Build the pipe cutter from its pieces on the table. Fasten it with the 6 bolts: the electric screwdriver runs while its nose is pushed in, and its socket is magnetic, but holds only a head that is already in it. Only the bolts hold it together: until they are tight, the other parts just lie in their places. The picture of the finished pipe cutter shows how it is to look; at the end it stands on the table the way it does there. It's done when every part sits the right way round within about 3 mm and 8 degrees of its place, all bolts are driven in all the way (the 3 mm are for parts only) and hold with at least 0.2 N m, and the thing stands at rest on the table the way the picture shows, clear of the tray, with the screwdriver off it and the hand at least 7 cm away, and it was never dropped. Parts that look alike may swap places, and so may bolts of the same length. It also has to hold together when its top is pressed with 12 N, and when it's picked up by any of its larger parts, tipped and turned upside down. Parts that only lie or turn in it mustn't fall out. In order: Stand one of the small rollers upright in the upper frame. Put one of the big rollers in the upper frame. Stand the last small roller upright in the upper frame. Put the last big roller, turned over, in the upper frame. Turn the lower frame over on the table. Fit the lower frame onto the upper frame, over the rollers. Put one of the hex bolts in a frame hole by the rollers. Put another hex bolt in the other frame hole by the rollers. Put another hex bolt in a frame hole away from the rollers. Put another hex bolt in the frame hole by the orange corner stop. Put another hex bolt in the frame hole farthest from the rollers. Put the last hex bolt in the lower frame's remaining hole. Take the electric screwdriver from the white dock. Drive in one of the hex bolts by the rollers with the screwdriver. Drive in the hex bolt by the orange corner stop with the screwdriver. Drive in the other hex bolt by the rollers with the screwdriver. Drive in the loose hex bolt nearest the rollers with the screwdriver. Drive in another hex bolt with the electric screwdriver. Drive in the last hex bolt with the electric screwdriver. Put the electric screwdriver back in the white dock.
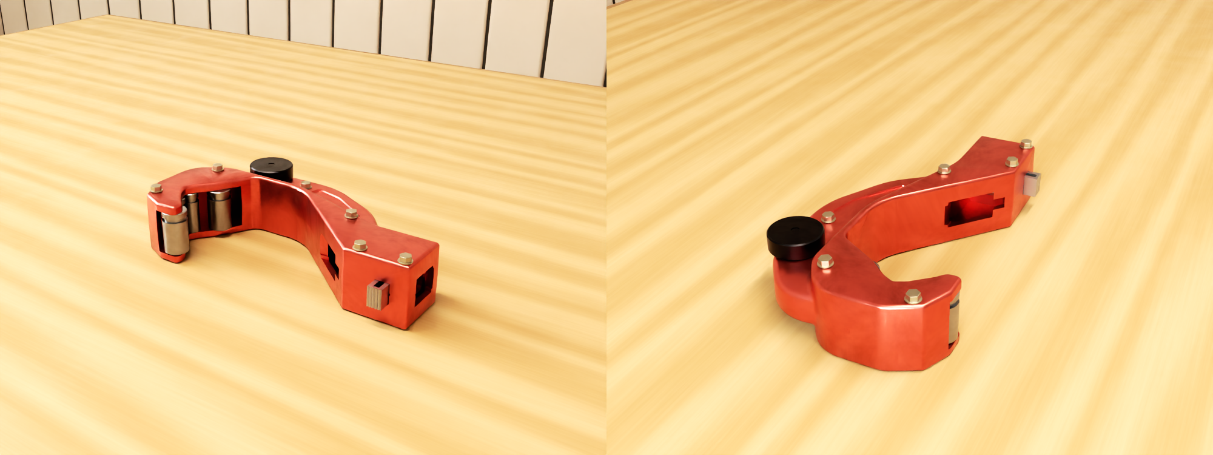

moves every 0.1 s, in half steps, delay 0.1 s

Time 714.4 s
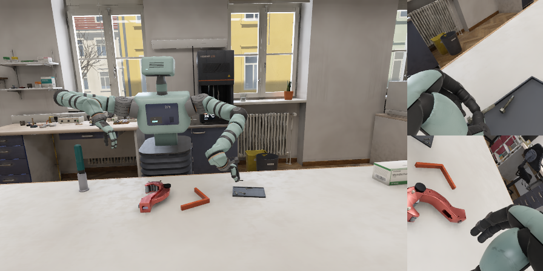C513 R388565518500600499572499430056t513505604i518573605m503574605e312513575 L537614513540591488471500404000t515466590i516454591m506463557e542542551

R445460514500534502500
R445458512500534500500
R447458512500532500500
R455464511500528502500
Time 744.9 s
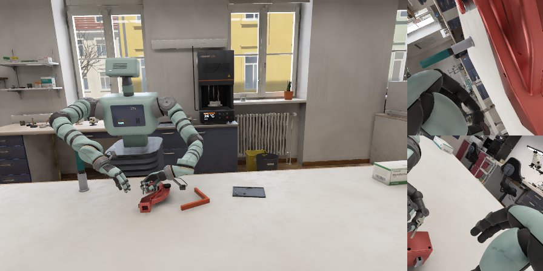C513 R417598469536593501567475430056t513505604i518573605m503574605e331537528 L432605479437540434574505433000t516466590i516455591m506463557e485577563

hold
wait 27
L496500502
L492506501
L490512501
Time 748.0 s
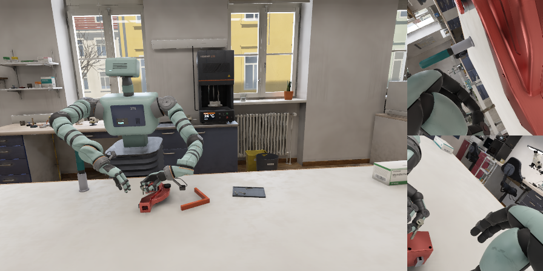C513 R417598469536593501567475430056t513505604i518573605m503574605e331537528 L432606479437540434574505433000t516466590i516455591m506463557e485578563

L492512503
L496510502
L498506502
L498502502
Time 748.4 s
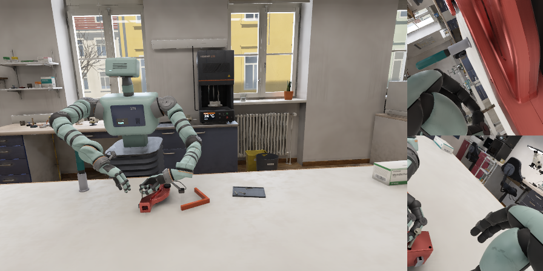C513 R417598469536593501567475430056t513505604i518573605m503574605e331537528 L431609479437540434574505433000t516466590i516455591m506463557e483579562

hold
hold
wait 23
L498496500
L500498500
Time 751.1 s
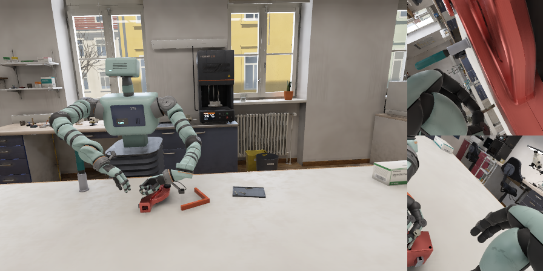C513 R417598469536593501567475430056t513505604i518573605m503574605e331537528 L431610478437540434574505433000t516466590i516455591m506463557e483579562

L500500502
L500500502
hold
L498498502
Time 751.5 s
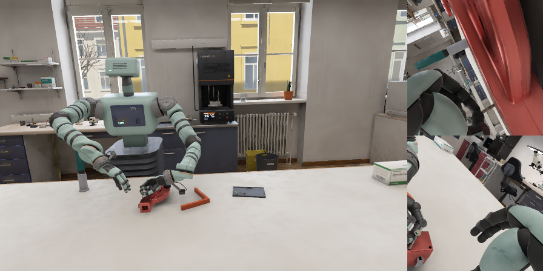C513 R417598469536593501567475430056t513505604i518573605m503574605e331537528 L431610478437540434574505433000t515466590i516455591m506463557e482579562

hold
hold
hold
hold
L498498504
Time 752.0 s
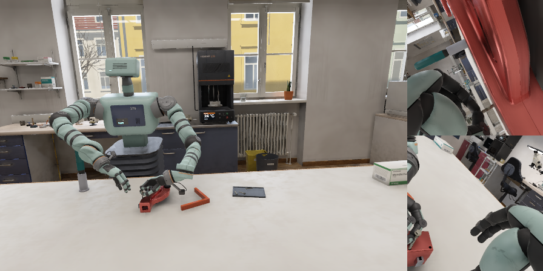C513 R417598469536593501567475430056t513505604i518573605m503574605e331537528 L431611478437540434574505433000t515466590i516454591m506463557e482579562

hold
L498496502
hold
hold
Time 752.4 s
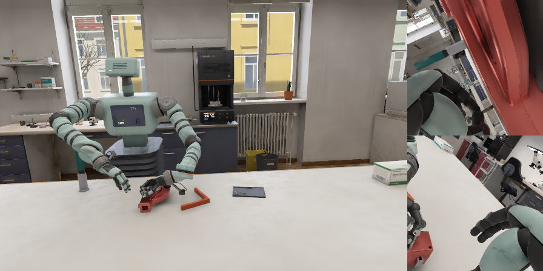C513 R417598470536593501567475430056t513505604i518573605m503574605e331537528 L431611478437540434574505433000t515466590i516454591m506463557e482579562

hold
hold
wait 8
L498498502
L498500502
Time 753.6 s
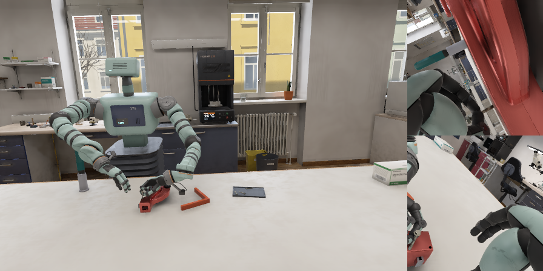C513 R417598469536593501567475430056t513505604i518573605m503574605e331537528 L431611478437540434574505433000t515466590i516454591m506463557e482579562

L498500502
L498500502
hold
hold
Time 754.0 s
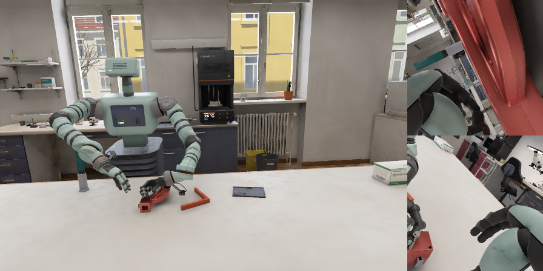C513 R417598469536593501567475430056t513505604i518573605m503574605e331537528 L431612478437540434574505433000t515466590i516454591m506463557e482579562

hold
hold
hold
hold
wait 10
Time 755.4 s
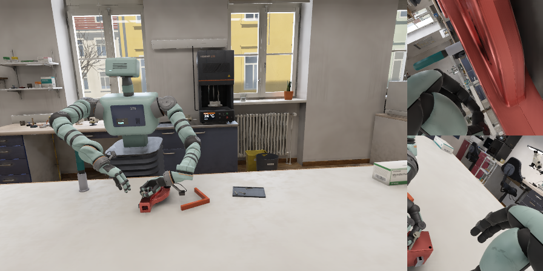C513 R417598469536593501567475430056t513505604i518573605m503574605e331537528 L431612478437540434574505433000t515466590i516454591m506463557e482579562

hold
L498498502
hold
L498498502
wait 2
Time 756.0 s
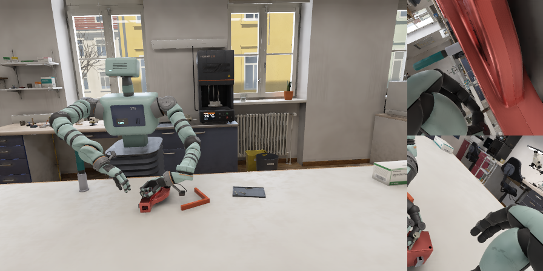C513 R417598469536593501567475430056t513505604i518573605m503574605e331537528 L431612478437540434574505433000t515466590i516454591m506463557e482579562

Lt500499500i500501500
Lt500501500i500499500
hold
Lt500502500i500498500
Lt500502500m500500501
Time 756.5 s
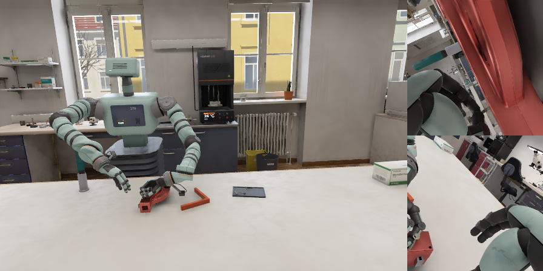C513 R417598469536593501567475430056t513505604i518573605m503574605e331537528 L431612478437540434574505433000t515466590i516454591m506463557e482579562

Lt500502500m500500502
L498498502m500500504
L496502502
L496504502m500500503
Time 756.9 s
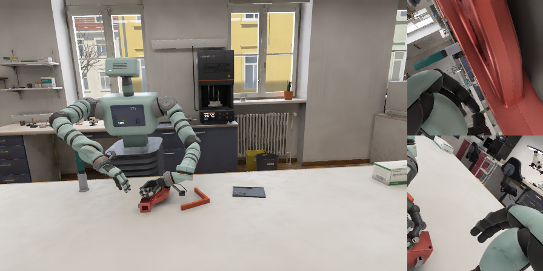C513 R417598469536593501567475430056t513505604i518573605m503574605e331537528 L431612478437540434574505433000t515468590i516452591m506463559e481579561

L498504504t500501500i500499500
L498500504t499506500i499494500
hold
hold
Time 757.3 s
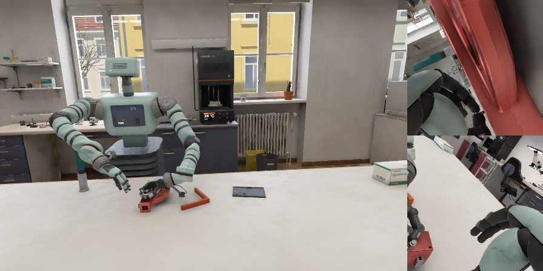C513 R417598469536593501567475430056t513505604i518573605m503574605e331537528 L431614478437540434574505433000t515470590i516451591m506464562e481580562

hold
hold
hold
L503494506
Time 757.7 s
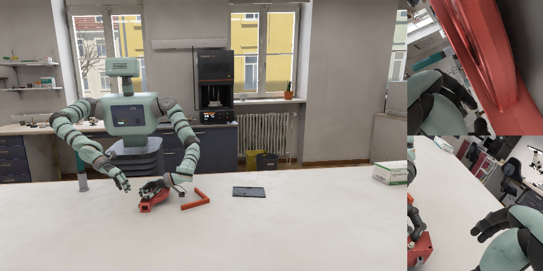C513 R417598469536593501567475430056t513505604i518573605m503574605e331537528 L431614478437540434574505433007t514474590i515446591m506463562e481580562

L508492513
L512480519
L514464521
L512462517
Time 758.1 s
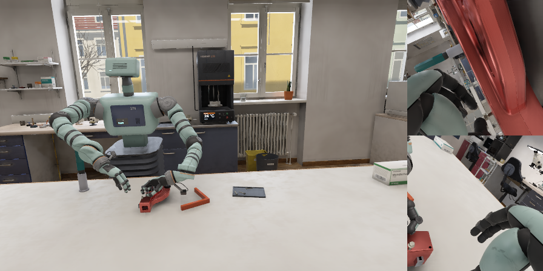C513 R417598469536593501567475430056t513505604i518573605m503574605e331537528 L433611481437540433574504433007t514474590i515446591m506463562e484580564

L507468509
L503478506
hold
hold
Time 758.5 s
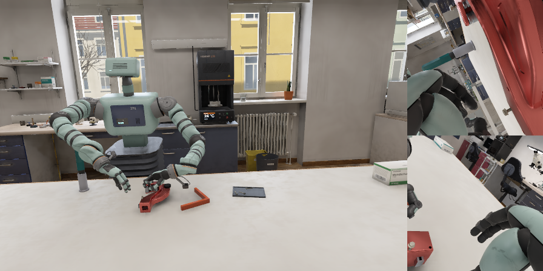C513 R417598470536593501567475430056t513505604i518573605m503574605e331538528 L435606482437540433574504433007t514474590i515446591m506463562e488579566

hold
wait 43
B500503500
B500512500
R500496504 B500523500
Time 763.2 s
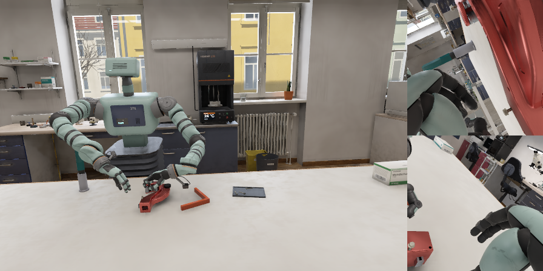C513 R417598470536593501567475430056t513505604i518573605m503574605e331537528 L435606482437540434574504433007t514474590i515446591m506463562e489579566

B500534500
B500544500
B500552500
B501558500
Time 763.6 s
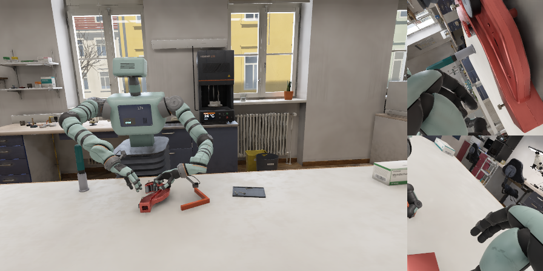C513 R431598470536593501567475430056t513505604i518573605m503574605e346538528 L449606483437540434574504433007t514474590i515446591m506463562e503579567

B501563500
B500565500
B500565500
B500563500
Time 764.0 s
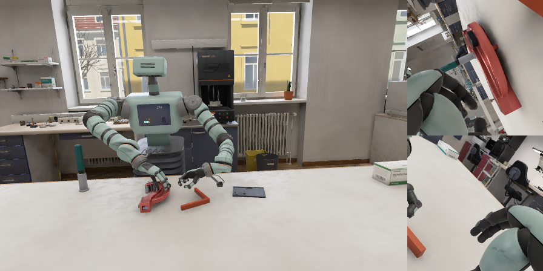C513 R458598471536593501567475430056t513505604i518573605m503574605e372538529 L476606484437540434574505433007t514474590i515446591m506463562e529579568

B500559500
B500552500
B500544500
B500534500
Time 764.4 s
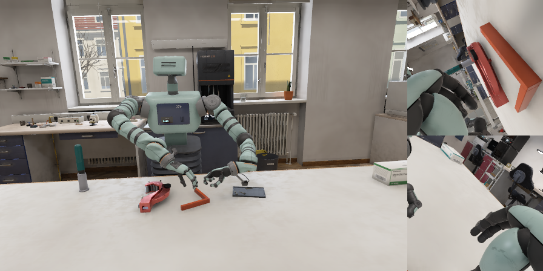C513 R485598472535594501567475430056t513505604i518573605m503574605e398538530 L503606485437540434574505433007t514474590i515446591m506463562e555579569

B500524500
B500512500
hold
hold
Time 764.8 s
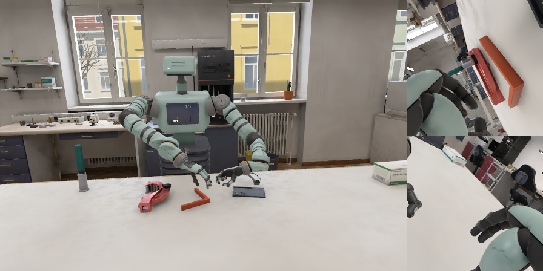C513 R496598473535594501567475430056t513505604i518573605m503574605e408538531 L514606486437540434574505433007t514474590i515446591m506463562e566579570

hold
hold
L504498502
hold
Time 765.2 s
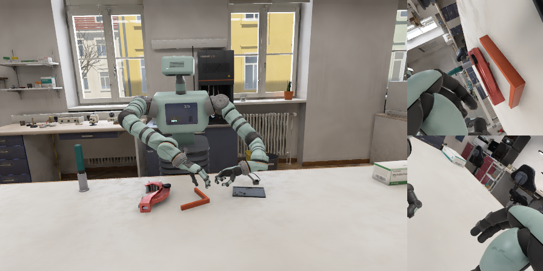C513 R495598473536593501567475430056t513505604i518573605m503574605e409538531 L513606486437540434574504433007t514474590i515446591m506463562e566579570

hold
hold
hold
hold
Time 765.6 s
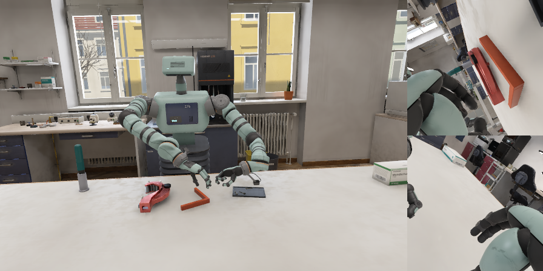C513 R495598473536593501567475430056t513505604i518573605m503574605e409538531 L513606486437540434574505433007t514474590i515446591m506463562e566579570

hold
hold
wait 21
L498494502t500498500i500502500
L500482504
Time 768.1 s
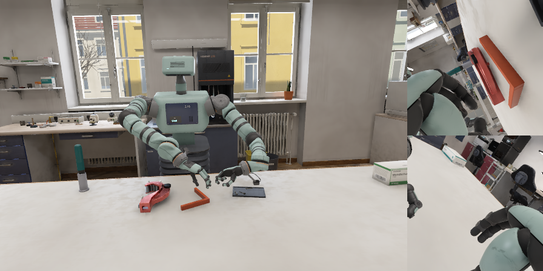C513 R495598473536593501567475430056t513505604i518573605m503574605e409538531 L513606486437540434574505433007t514474590i515446591m506463562e566579570

L503470506502498498500t501493498i501506498m500500499
L505474507509488493500t502489495i502510495m500500497
L509486509517478488500t502488494i502511494
L511496511521474488500t501492496i501507496m500500497
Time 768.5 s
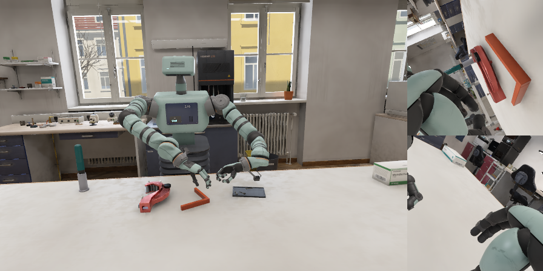C513 R495598473536593501567475430056t513505604i518573605m503574605e409538531 L514602486441544432577505436000t515468589i516452590m506463561e569577571

L515500510521474488500t499506503i499494504m500500502
L515502510521474486500
L515504510521474486500
L517502510523474489500m499500502
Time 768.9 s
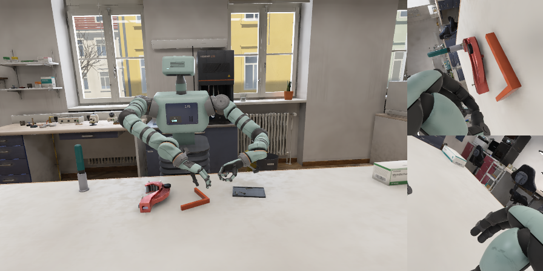C513 R495598473536593501567475430056t513505604i518573605m503574605e409538531 L518603488460560431588505453000t515468589i516452591m506464561e576574575

L517500508523472491500
L515502506523472491500
L515504508525474493500
L517504508526474495500
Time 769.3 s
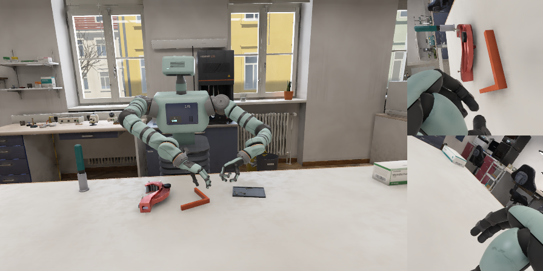C513 R495598473536593501567475430056t513505604i518573605m503574605e409538531 L523605490479574436596504474002t515471590i515449592m505464562e581568577

L517502508524474495500
L517502508526474497500
L517502508526474499500
L517500506526474499500e507472487
